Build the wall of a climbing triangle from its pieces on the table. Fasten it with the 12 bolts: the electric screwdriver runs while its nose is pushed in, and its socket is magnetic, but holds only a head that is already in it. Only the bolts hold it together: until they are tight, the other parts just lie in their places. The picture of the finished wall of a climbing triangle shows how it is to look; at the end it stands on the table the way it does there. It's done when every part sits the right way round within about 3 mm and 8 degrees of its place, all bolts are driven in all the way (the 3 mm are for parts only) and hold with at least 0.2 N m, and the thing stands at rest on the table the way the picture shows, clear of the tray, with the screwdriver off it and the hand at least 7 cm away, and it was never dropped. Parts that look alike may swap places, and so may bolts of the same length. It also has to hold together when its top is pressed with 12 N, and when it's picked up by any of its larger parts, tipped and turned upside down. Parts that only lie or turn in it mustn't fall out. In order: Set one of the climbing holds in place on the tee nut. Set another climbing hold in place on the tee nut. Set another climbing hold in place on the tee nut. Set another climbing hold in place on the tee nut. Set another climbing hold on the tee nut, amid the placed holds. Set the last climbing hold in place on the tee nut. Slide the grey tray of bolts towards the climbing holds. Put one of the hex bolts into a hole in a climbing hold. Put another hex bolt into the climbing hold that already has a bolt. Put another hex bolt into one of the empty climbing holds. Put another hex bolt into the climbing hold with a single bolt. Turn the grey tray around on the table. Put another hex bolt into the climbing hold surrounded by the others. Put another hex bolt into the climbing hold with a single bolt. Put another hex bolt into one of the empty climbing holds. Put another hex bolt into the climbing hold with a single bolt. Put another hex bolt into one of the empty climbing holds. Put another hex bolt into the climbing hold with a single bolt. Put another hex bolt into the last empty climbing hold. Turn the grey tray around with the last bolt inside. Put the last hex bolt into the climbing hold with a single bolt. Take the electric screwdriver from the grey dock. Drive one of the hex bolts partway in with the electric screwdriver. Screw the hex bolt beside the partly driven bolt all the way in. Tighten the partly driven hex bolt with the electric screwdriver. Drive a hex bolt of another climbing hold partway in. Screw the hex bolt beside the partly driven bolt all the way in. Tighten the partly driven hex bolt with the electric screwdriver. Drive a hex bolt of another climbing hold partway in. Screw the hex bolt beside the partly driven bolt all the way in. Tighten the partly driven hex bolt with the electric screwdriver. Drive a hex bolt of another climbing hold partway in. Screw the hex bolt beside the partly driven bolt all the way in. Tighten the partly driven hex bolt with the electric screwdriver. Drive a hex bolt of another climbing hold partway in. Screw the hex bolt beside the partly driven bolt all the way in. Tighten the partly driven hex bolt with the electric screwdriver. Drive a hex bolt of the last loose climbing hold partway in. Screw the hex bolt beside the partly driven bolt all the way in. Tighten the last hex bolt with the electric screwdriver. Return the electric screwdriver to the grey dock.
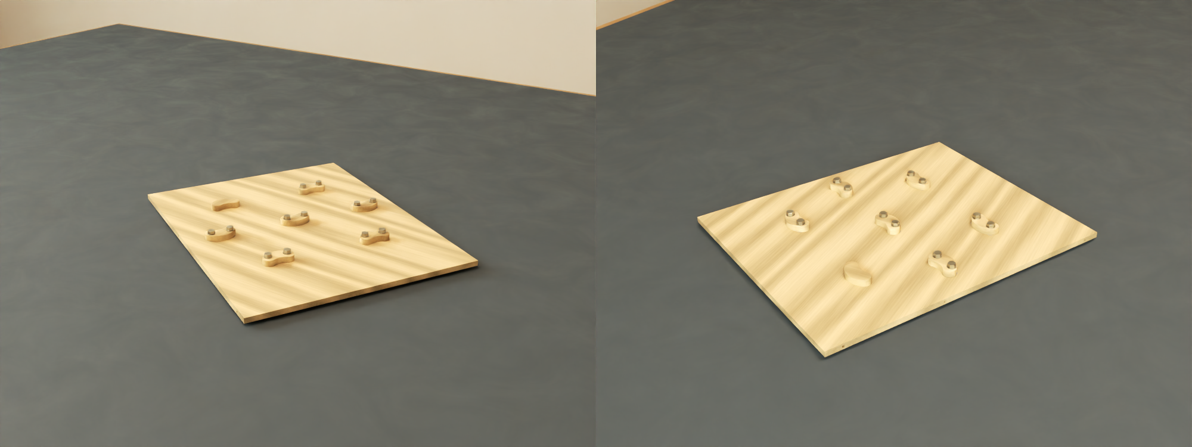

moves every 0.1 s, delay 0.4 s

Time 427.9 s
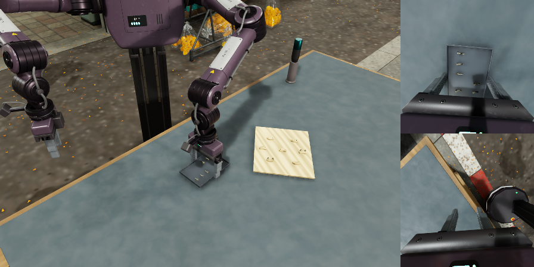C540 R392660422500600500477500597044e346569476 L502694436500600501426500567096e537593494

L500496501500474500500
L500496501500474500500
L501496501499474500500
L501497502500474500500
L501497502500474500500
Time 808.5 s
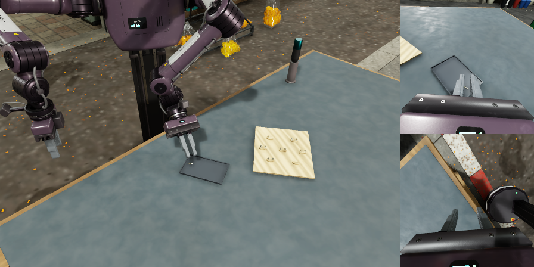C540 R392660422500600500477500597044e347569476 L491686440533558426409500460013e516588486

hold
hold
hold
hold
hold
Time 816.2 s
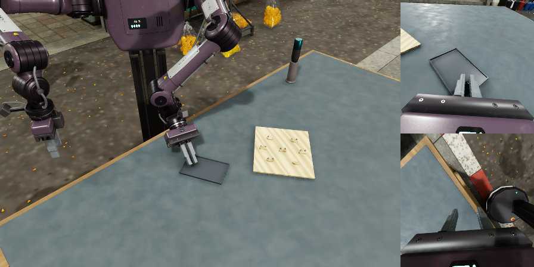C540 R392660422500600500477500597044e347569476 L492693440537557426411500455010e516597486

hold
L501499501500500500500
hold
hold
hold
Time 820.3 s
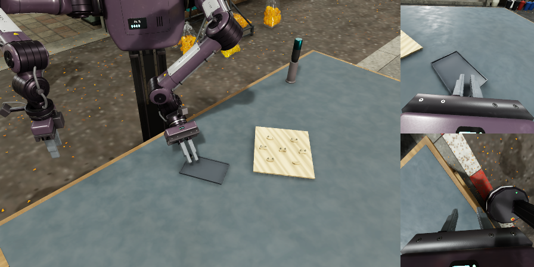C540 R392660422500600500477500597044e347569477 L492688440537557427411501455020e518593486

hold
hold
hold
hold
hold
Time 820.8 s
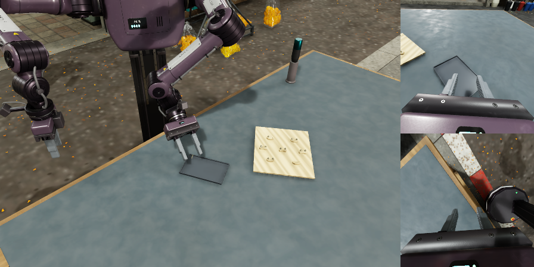C540 R392660422500600500477500597044e347569477 L492685440537557427411501455044e518592486

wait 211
L501499501499500500496
L500500503501502500500
L499500505503505501500
L500501508505510501496e521482504
Re502500498 L500503512508516501500e532475509
L500504515509521502496e534468512
Re502504499 L499504518508523502500e528463514
L498501516506521502500e525468515
L498500514504519503500e537488521
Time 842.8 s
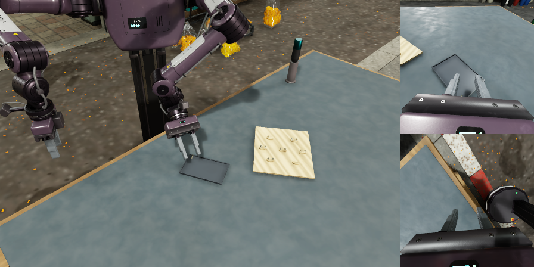C540 R392660422500600500477500597044e347568476 L492685441531560426407502463036e523588487

L499501513503518503500e550509530
L500499510501515502500e544515529
Re503500498 L500499508500511501503e529513522
L499499504500506501500
hold
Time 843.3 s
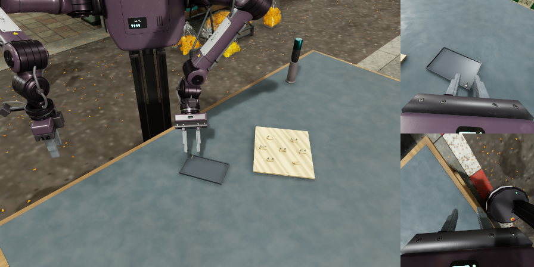C540 R392660422500600500477500597044e347569477 L491687449501570429400502500032e541575496

L500498500499500500496
hold
L501500502500500501500
hold
hold
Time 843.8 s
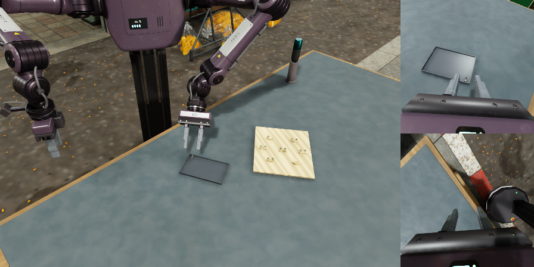C540 R393660422500600500477500597044e347569477 L490687452488571430401500516035e554579505

hold
hold
hold
hold
hold
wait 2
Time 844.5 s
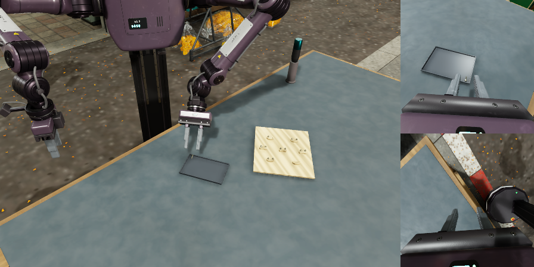C540 R392660422500600500477500597044e347569477 L491687452488571430401499516031e554579506

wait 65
L500499501e502503502
L500495501
L500491501502500500496e508502508
L500492501506499500500e512505511
L500496503510497501500e510510510
L500499503515495502496e505512505
L501500504520493501500
L501499503522492500496
L500501504523491500500
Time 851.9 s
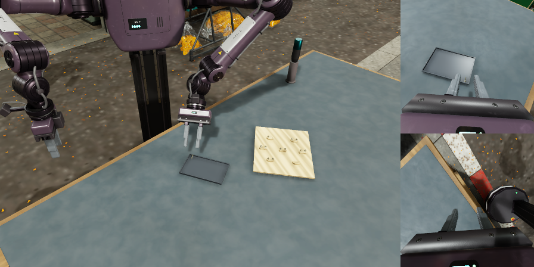C540 R392659422500600500477500597044e347569477 L490684452489575435401498515027e559582510

L500500504523491499496
L501499505522491499500
L501499505520492498496
L501500504517493498500
L501506504513494498497
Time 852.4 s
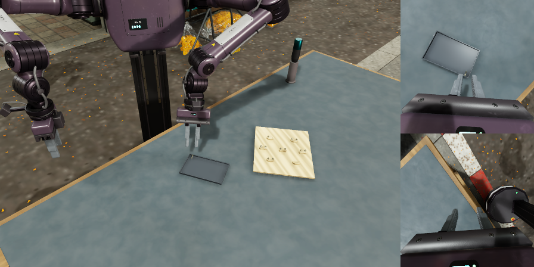C540 R392660422500600500477500597044e347569477 L490685454493592462400493501020e555582506

L501512503509496499500
L501513502505498499497
L500511501
L500506502500500500497
hold
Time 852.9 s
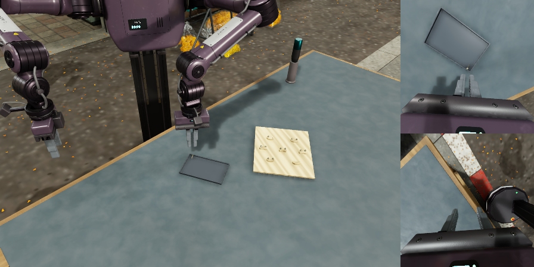C540 R392660422500600500477500597044e347569477 L491686455499600496401499485009e544582497

hold
hold
hold
hold
hold
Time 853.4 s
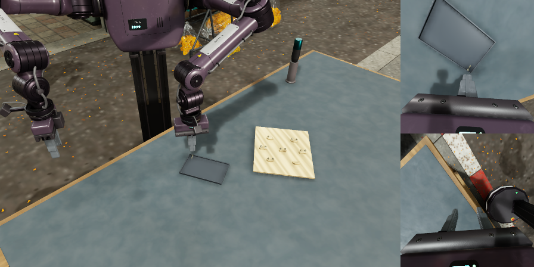C540 R392660422500600500477500597044e347569477 L491690456500600500401500483000e542585496

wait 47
L500500501
L500502501
L500504502
L501505502
L501505502
L500505502
L500504501
L500502499
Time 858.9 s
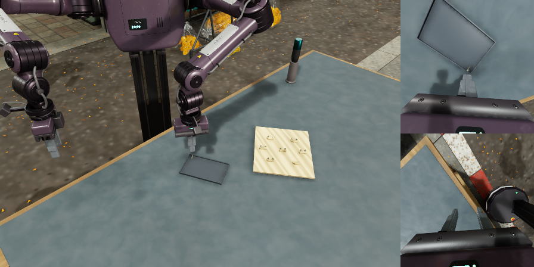C540 R392660422500600500477500597044e347569477 L490691456500600500401500483000e542586495

L500500498
L501500498
L501501498
L502501497
L502501496
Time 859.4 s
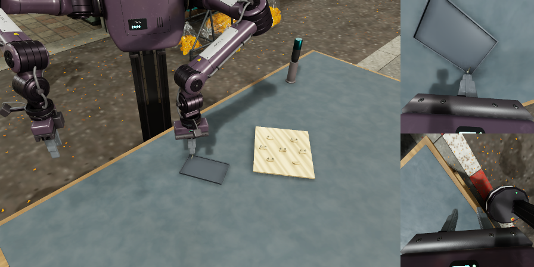C540 R392660422500600500477500597044e347569477 L490694456500600500401500483000e541587495

L502501495
L502500496
L502500496
L502500496
L502500496
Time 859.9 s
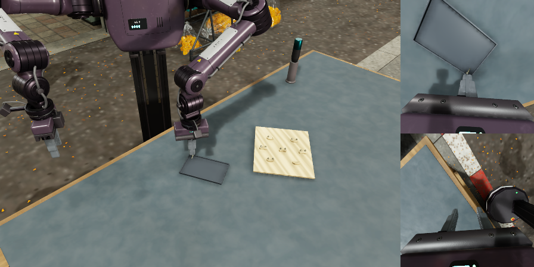C540 R392660422500600500477500597044e347569477 L491694454500600501401500483000e540587495

L502500496
L502500497
L501499498499500500500
L500498500
L500496503
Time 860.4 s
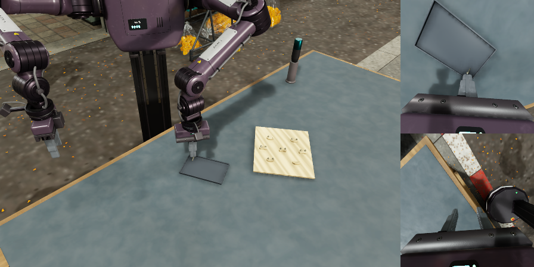C540 R392660422500600500477500597044e347569477 L491694452500600501402500483000e539587494

L500494503
L500491502500500500540
L501488502500500500540
L502487501500500500540
L501488501500500500540
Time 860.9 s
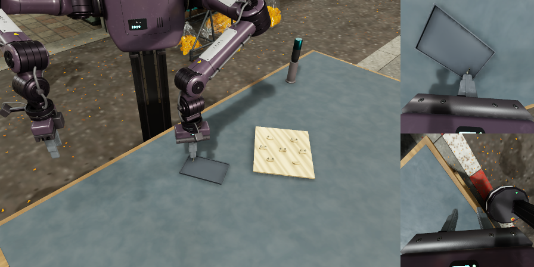C540 R392660422500600500477500597044e347569477 L491693451500600500402500483000e540587494

L500491501500500500540
L500495501500500500533
hold
hold
hold
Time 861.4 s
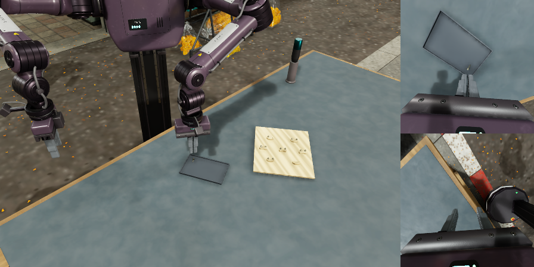C540 R392660422500600500477500597044e347569477 L492687451500600500401500483011e541584495

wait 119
L500497502
L500492501
L501488500497501501500
L502487499494503502500
L502490499489505502496
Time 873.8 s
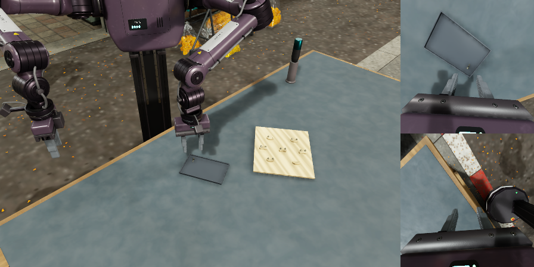C540 R392660422500600500477500597044e347569477 L491686451500600500401500483044e541583495

L501495498484506503500
L500498497480508504500
L500499497478509503500e523501520
L500498497477509502500
L499497497477509502496
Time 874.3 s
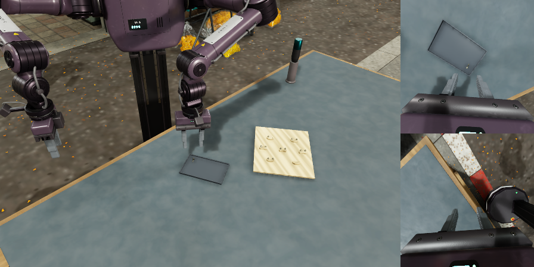C540 R392660422500600500477500597044e347569477 L492681450498600491401497487044e546581499

L500498497476509501500
L500498497476508501496e521520526
Re503497497 L500498497477507500500e520526527
L500498499480506499496e516529526
L502502500483504499500e509527519
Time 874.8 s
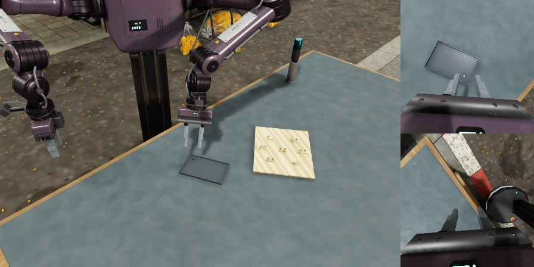C540 R392660422500600500477500597044e347570477 L491680448489587453401491507036e559582510

L503513501487503499496e502528511
Re501503498 L501517499491502499500e498527506
L499519499495501500496e496524503
L499519500e496520502
L500514501500501501496
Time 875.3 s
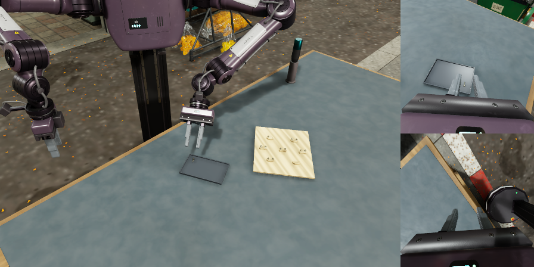C540 R393660422500600500477500597044e347568477 L491681447482562424402498521024e568598524

L500508501e498509502
L500503502500500500500
hold
hold
hold
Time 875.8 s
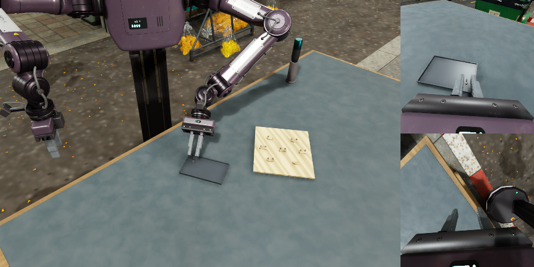C540 R392660422500600500477500597044e347569477 L492690446481558421403500523016e566607526

L500500500500500500503
hold
L500499501
hold
L500499501499500500496
hold
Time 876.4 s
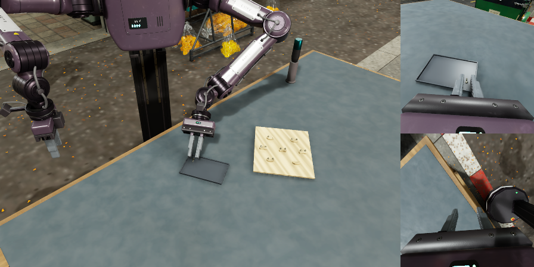C540 R392660422500600500477500597044e347569476 L492691446481558421403500523016e566608526

hold
hold
hold
hold
hold
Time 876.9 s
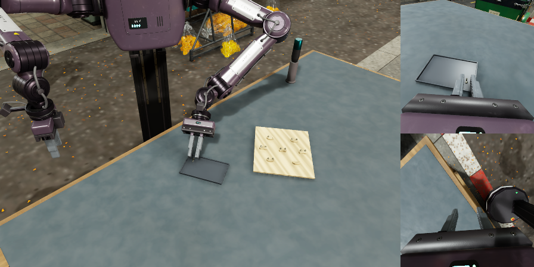C540 R392660422500600500477500597044e347569476 L492691446481557420403500523015e566608526

L500499501500500500503
hold
hold
hold
L500500501500500500496
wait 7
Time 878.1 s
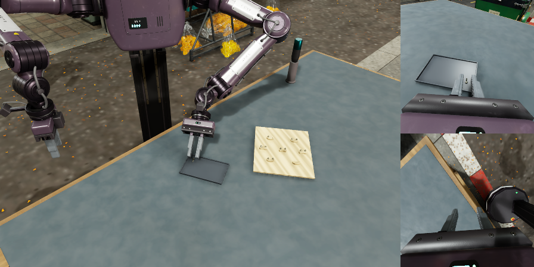C540 R392660422500600500477500597044e347569476 L492691446481557420403500523018e566608526

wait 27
L501501501
L501503502500501500500
L501504502
L501504501500501500500
L501503501
L501501501500501500500
hold
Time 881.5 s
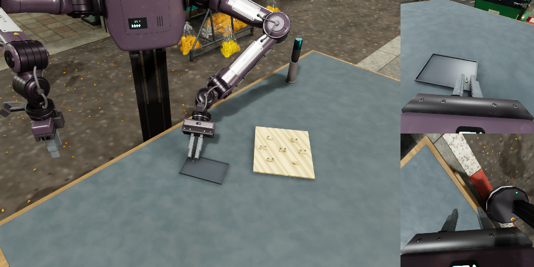C540 R392660422500600500477500597044e347569476 L492692446481558421403500524013e566608526

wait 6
L500500501500500500497
hold
L500500501500500500497
L500500501500500500497
L500500501500500500497
hold
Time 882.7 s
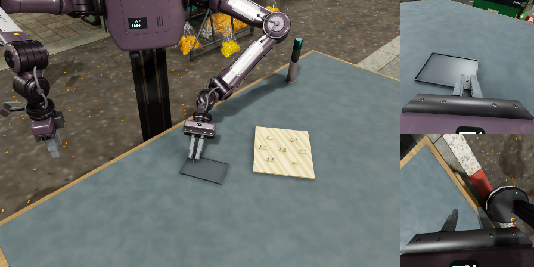C540 R392660422500600500477500597044e347569476 L492693446480558421403500525013e566608526

hold
L500500501500500500497
hold
hold
hold
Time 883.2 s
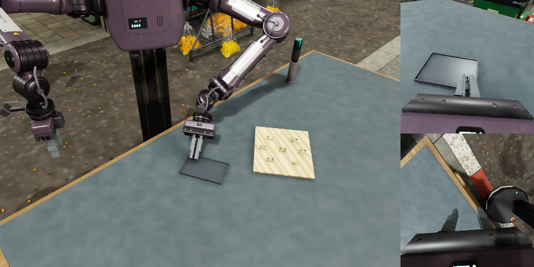C540 R392660422500600500477500597044e347569476 L492693446480557421403500525007e566608526

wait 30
L500497501
L500491501
L501481501
L503470501501499502500
L507468502503498504500
L513477506507496508500
L519487509510493512500
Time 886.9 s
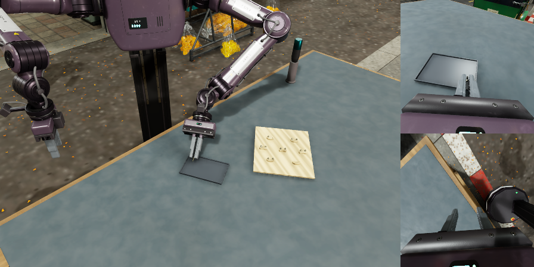C540 R392660422500600500477500597044e347569476 L492690446480558421403500525006e567606527

L525495511513490515500
L529500512516488517500
L531501512517487517500
L531502512517486516500
L530501512516486516500e504489515
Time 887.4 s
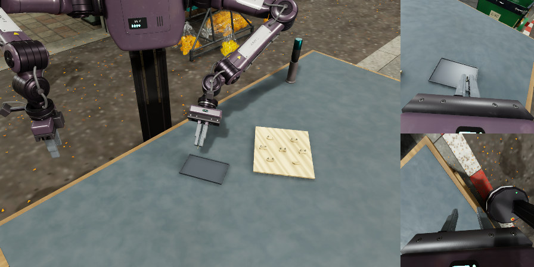C540 R392660422500600500477500597044e347569477 L498679448478562425403487518006e573599536

L530501512517485515500
L530501510517485514500
L530501510517485513500
L531502512518484512500
L530501512518484512500
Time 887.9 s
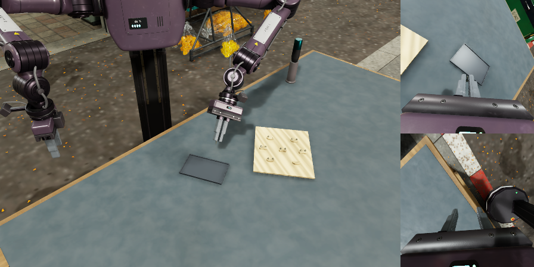C540 R393660422500600500477500597044e347569477 L514679455472575440412456485006e577593549

L529500511518484511500
L530500511518483510500
L530500511518483509500
L529500511519483508500
L528499512519483507500
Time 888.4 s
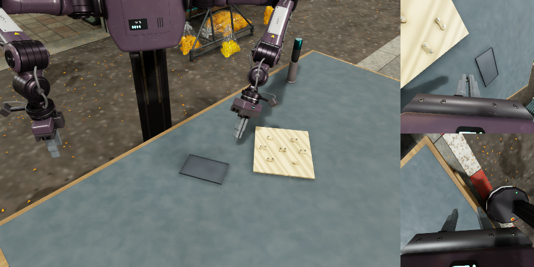C540 R393660422500600500477500597044e347570477 L531680461467585458435448445006e577590555

L528498512519483507500e498495485
Re503498498 L530498513519482506500
L529498512519483504500
L527501512518484503500
L524504510515486503500
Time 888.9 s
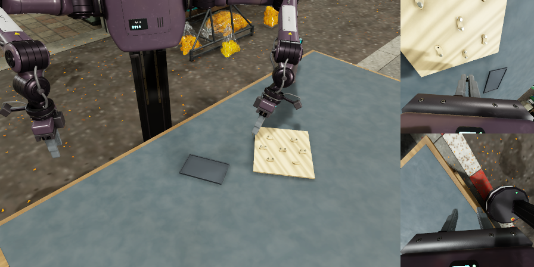C540 R393660422500600500477500597044e347570477 L547680467463590478468465412006e577590552

L519509507512490502500
L511513505508494501500
L504513503504497500500
L500511502
hold
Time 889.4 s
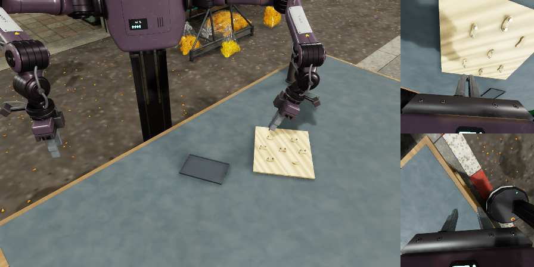C540 R393660422500600500477500597044e347569477 L563681473458591496500495400006e576588544

hold
L499499501
hold
hold
hold
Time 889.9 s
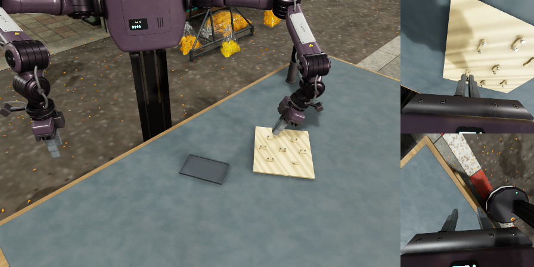C540 R393660422500600500477500597044e347569477 L566687474457590501506503400006e574590538

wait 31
L499500501
L500502500
L501504499
L501506499
L501506499
L500504501
L500502502
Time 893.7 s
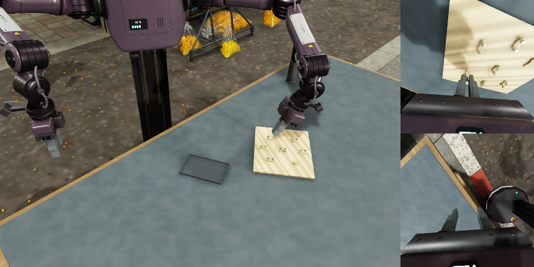C540 R393660422500600500477500597044e347569477 L566688474458591500506503400006e574590538

L500501501
hold
hold
hold
hold
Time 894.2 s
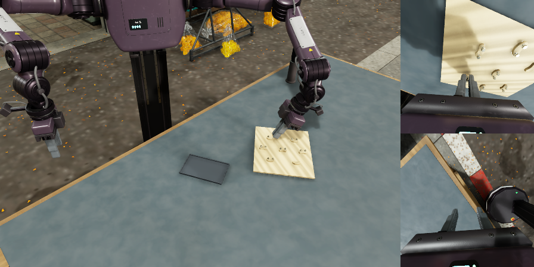C540 R393660422500600500477500597044e347569477 L567690473457590500506503400006e574591536

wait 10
L500498501
L500497501
hold
L499499501
L498500501
L499501501
L499501501
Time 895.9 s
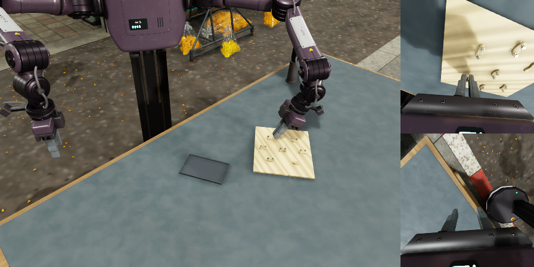C540 R393660422500600500477500597044e347569477 L567690473457590500506503400006e574591536

L499501501
hold
hold
hold
hold
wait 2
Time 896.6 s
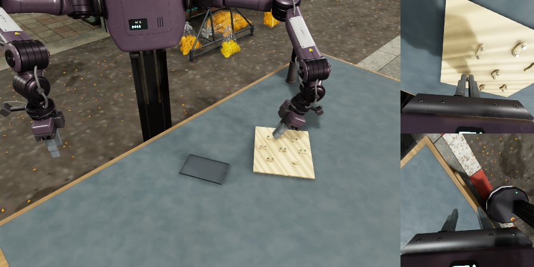C540 R393660422500600500477500597044e347569477 L567690473457590500506503400006e574591536

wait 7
L499500501
L499498501
hold
L499498500
hold
L499500501
hold
L500500501
L500500501
L499500501
hold
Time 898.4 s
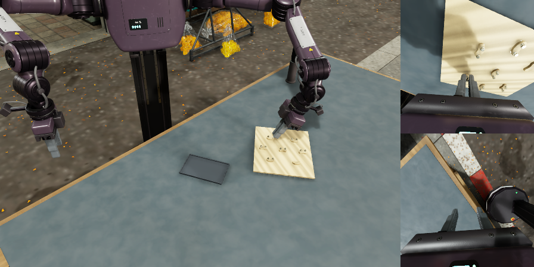C540 R393660422500600500477500597044e347569477 L567690473457591500506503400006e574591536

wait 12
L499499501
L499497500
L499497500
L498498501
hold
L499500502
